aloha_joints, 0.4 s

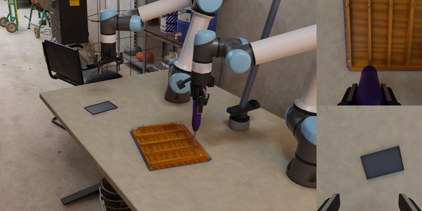R joints -34 -14 124 111 90 66, 441 -509 961, 0 0 -100, 99 -17 0, 84. L joints 36 -5 115 110 90 20, 328 59 973, 0 -1 -100, -27 -96 1, 36. Camera 1157 989 1547, -51 -75 -43, -83 55 4
[0.626, -0.095, 2.013, 1.918, 1.565, 0.357, 0.42, -0.585, -0.240, 2.163, 1.929, 1.571, 1.158, 0.98]

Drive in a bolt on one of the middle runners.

[0.631, -0.093, 2.023, 1.932, 1.572, 0.361, 0.31, -0.585, -0.240, 2.163, 1.929, 1.571, 1.158, 0.98]
